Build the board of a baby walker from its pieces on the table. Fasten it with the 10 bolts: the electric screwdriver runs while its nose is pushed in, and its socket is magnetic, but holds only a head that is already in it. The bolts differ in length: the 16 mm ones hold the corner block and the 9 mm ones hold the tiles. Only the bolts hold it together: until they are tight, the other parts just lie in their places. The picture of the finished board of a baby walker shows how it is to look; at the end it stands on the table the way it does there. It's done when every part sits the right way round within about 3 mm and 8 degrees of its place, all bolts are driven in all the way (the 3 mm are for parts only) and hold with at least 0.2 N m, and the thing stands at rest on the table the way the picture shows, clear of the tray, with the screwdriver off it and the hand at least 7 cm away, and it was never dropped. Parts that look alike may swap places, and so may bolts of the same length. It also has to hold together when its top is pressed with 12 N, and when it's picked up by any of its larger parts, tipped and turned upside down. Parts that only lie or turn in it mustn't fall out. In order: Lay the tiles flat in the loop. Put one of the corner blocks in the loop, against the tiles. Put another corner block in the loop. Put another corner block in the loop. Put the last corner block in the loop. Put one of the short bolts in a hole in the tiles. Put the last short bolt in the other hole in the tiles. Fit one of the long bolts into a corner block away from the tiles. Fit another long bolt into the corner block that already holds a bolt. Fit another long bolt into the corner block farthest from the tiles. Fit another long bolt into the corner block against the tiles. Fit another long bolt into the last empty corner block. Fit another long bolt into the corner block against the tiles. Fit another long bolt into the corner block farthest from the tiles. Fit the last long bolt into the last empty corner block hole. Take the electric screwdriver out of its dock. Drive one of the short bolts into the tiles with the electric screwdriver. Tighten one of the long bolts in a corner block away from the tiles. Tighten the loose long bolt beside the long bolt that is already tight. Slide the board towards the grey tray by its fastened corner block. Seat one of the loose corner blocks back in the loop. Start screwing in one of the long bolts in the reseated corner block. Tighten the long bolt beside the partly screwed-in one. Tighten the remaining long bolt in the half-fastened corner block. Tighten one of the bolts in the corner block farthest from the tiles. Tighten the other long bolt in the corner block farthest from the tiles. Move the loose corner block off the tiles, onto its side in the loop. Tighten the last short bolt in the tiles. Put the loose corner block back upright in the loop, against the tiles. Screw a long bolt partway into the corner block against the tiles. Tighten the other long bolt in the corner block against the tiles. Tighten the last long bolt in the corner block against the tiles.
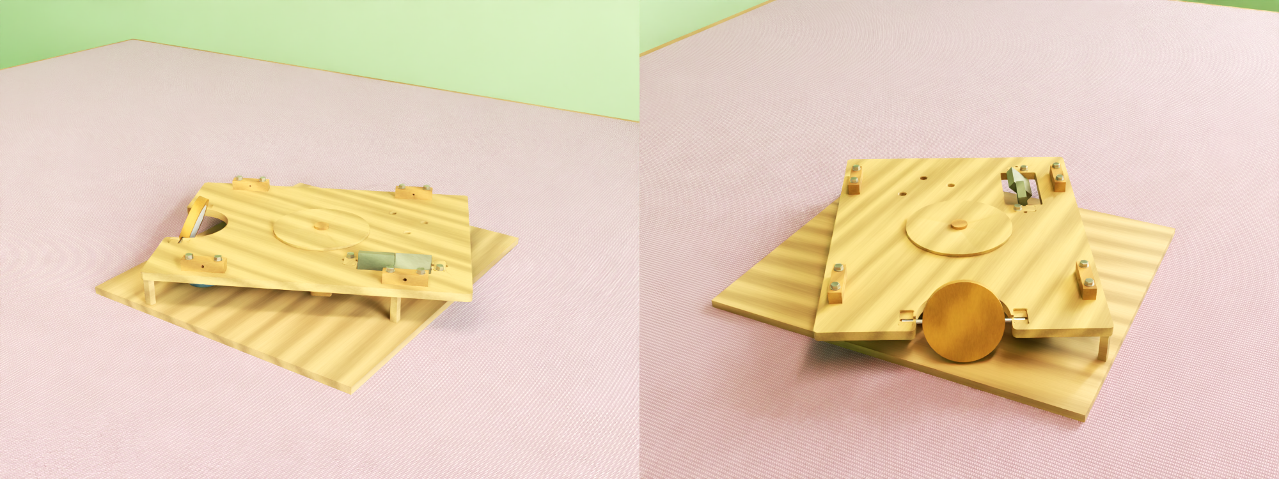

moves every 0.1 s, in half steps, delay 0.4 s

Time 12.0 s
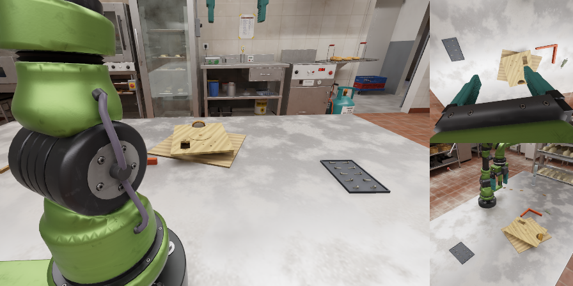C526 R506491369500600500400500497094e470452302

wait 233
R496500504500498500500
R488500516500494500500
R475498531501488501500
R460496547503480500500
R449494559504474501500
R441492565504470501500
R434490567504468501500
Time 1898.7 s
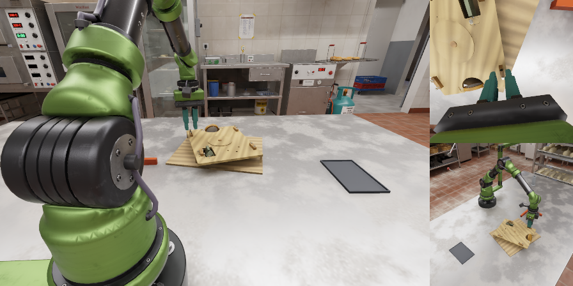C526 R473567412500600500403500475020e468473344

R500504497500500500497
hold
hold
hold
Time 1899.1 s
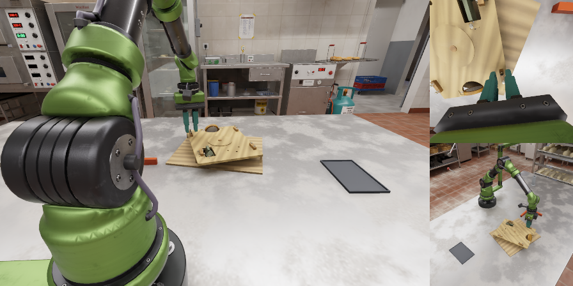C526 R474568410500600500403500475019e469472343

hold
hold
R500500500500500500503
hold
hold
R500500500500500500497
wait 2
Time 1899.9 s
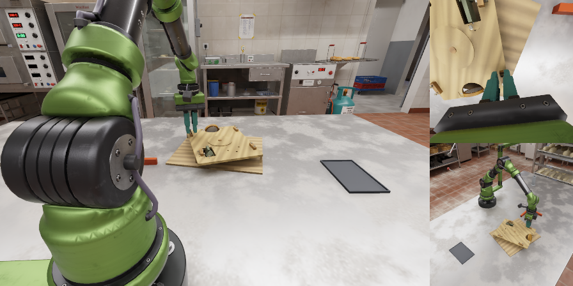C526 R474569410500600500403500475014e469472343

hold
hold
hold
hold
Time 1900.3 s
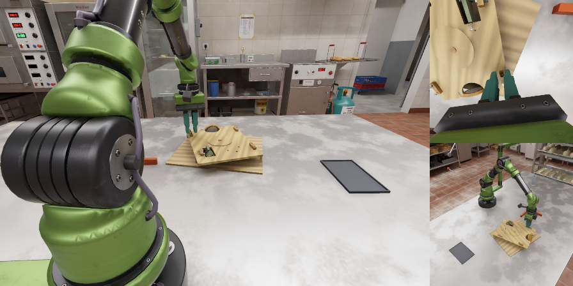C526 R474569410500600500403500475013e469472343

R500500500500500500503
hold
hold
hold
R500500500500500500497
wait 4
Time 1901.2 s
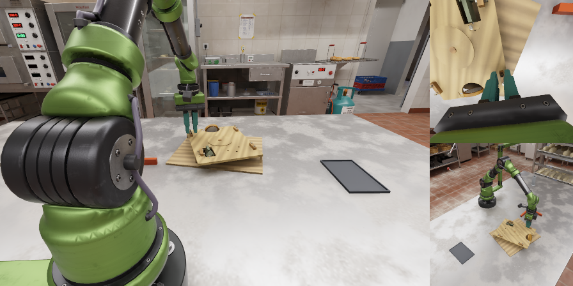C526 R474569410500600500403500475016e469472343

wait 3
R500500500500500500503
hold
hold
R500500500500500500497
hold
hold
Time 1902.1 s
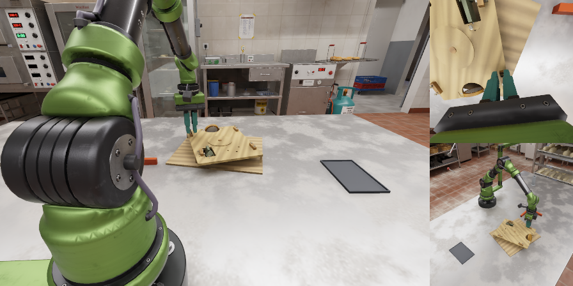C526 R474569410500600500403500475013e469472343

hold
R500500500500500500497
hold
R500500500500500500497
hold
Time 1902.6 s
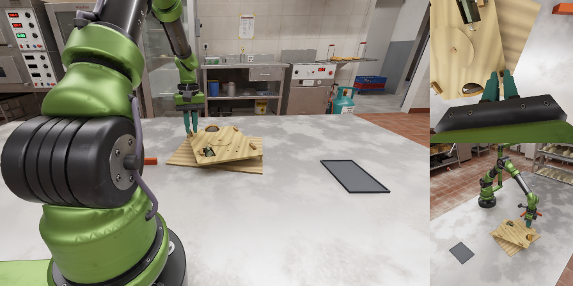C526 R474569410500600500403500475011e469472343

hold
hold
hold
R500500500500500500508
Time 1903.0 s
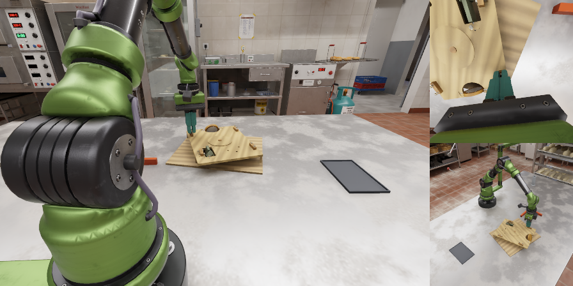C526 R474569410500600500403500475005e469472343

hold
hold
hold
hold
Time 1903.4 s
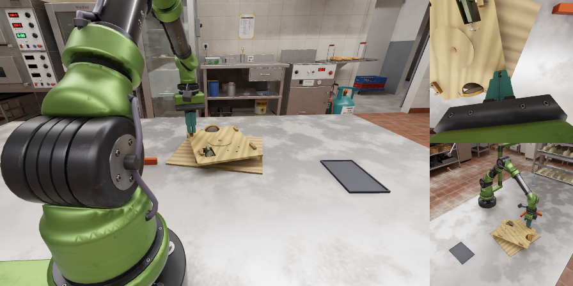C526 R474569410500600500403500475005e469472343

hold
hold
hold
hold
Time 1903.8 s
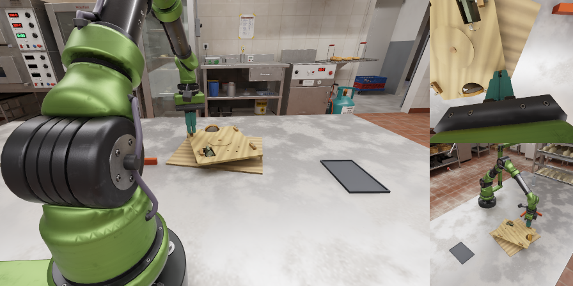C526 R474569410500600500403500475005e469472343

hold
hold
hold
hold
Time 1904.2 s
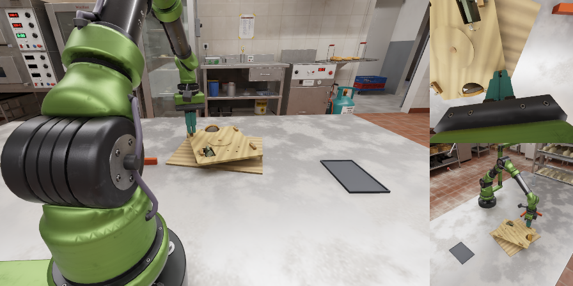C526 R474569410500600500403500475005e469472343

hold
hold
hold
hold
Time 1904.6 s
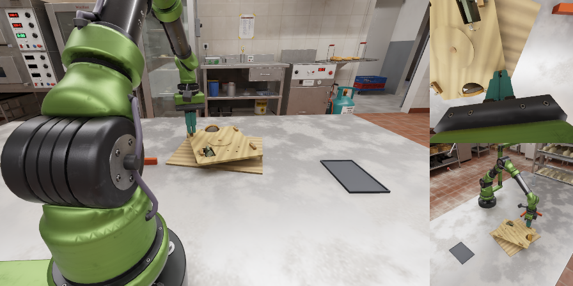C526 R474569410500600500403500475005e469472343

R500502500
hold
R500504500500498500500
R499502501500494500500
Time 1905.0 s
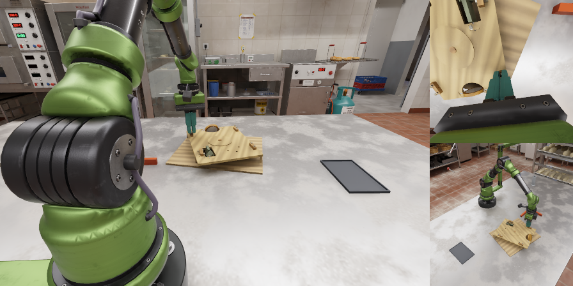C526 R474569410500600500403500475005e469472343

R499502501500488500500
R497502500500484500500
R499504499500480500500
R498504496500478500500
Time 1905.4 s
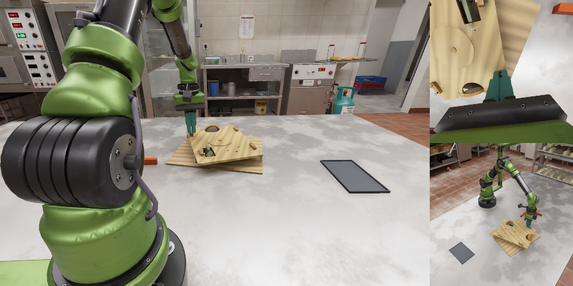C526 R474569410500600500403500474005e469472343

R498504496499478501500
R500504497499478501500
R500502500500478500500
R500502500500480500500
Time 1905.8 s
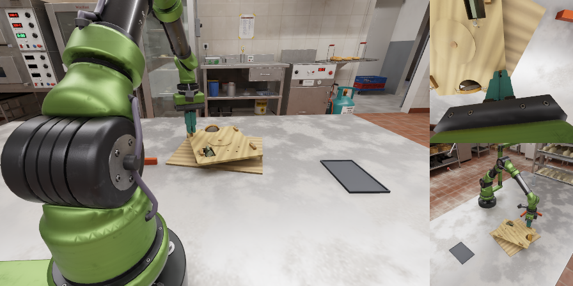C526 R473569410500600500407500464005e469472343

R500502500500480500500
R501502501500478500500
R501502501500480500500
R501502501500484500500
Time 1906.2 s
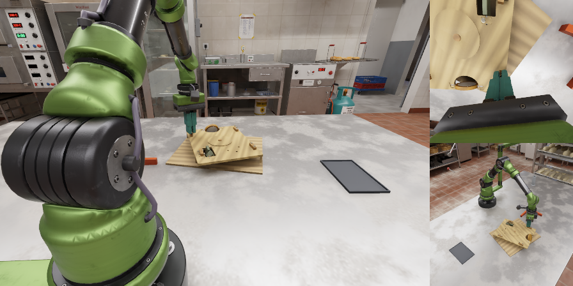C526 R473569410500600500414500449005e470472343

R500502500500490500514
R500502500501496499507
hold
hold
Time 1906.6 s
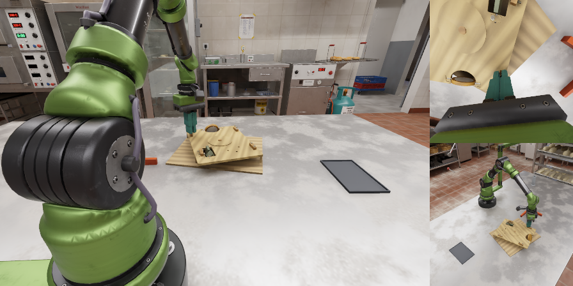C526 R473569410499600500422499437005e471472343

hold
hold
R500496500
R500492500
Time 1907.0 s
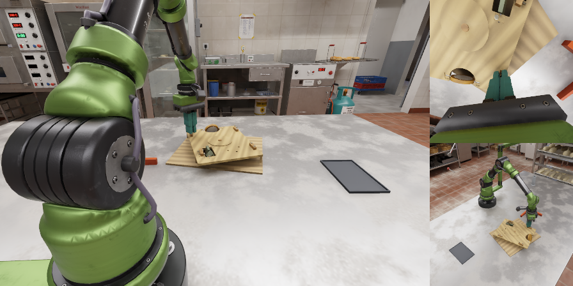C526 R473569410500600500425500434012e472472343

R501492501500488500500
R501494501500468500500
R500498500500440500500
R497500500500414500500
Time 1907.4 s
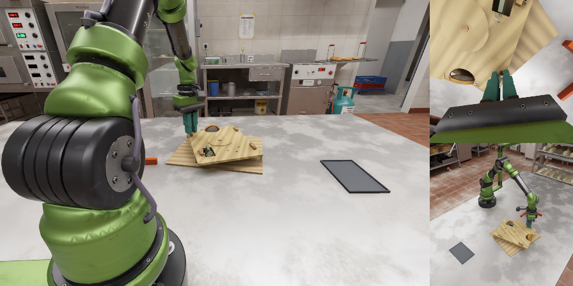C526 R473569410500600500425500434012e472472343

R499502499500400500500
R500500500500394500500
R500500500499394499500
R499500501500394500500
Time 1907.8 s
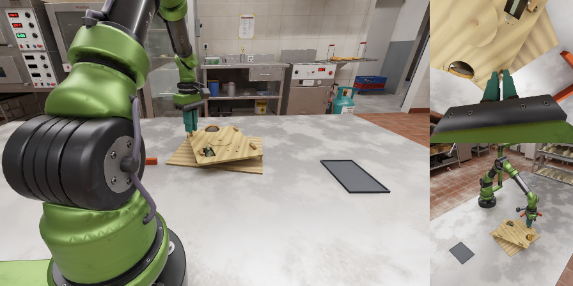C526 R473568410500600500443500418012e473472342

R500502500500406500500
R501502499500426500500
R499502499500452500500
R500506500500478500500
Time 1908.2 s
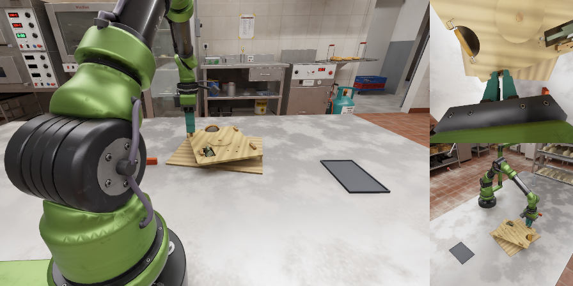C526 R473568410500600500515500401012e478473342

R500506500
hold
hold
hold
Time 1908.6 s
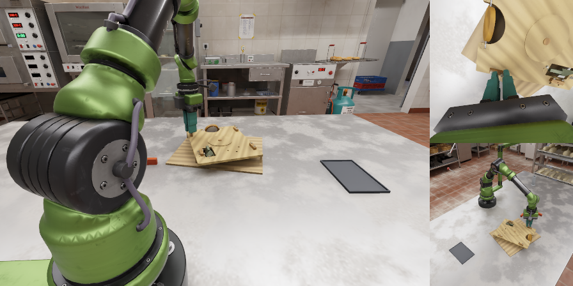C526 R473569410500600500565500424012e481474342

hold
hold
R501506499
R501508499
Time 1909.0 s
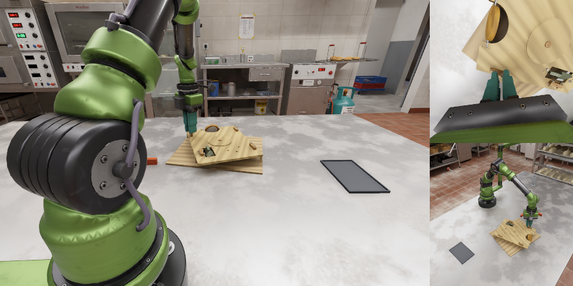C526 R473569410500600500567500426012e481474342

hold
hold
hold
hold
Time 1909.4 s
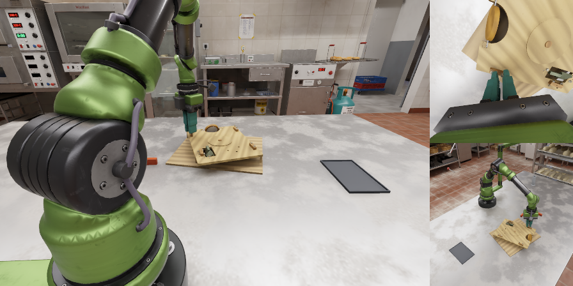C526 R473569410500600500567500426012e482474342

hold
hold
R500508500
R500510500
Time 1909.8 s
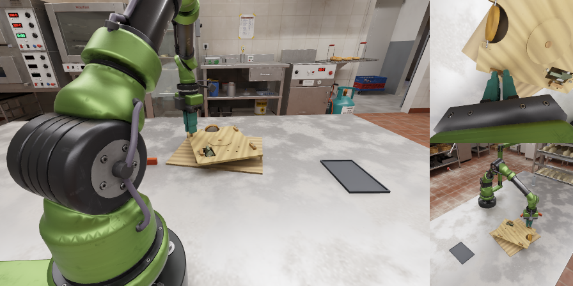C526 R473569410500600500567500426012e482474342

hold
hold
hold
hold
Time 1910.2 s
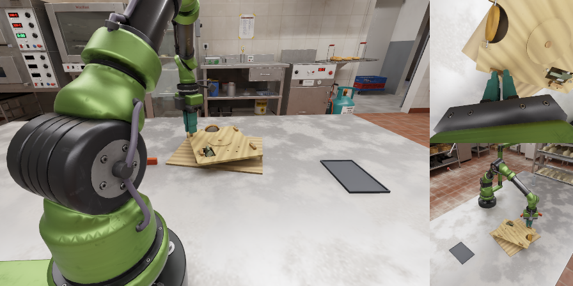C526 R473569410500600500567500426012e482474342

hold
hold
R500510497
hold
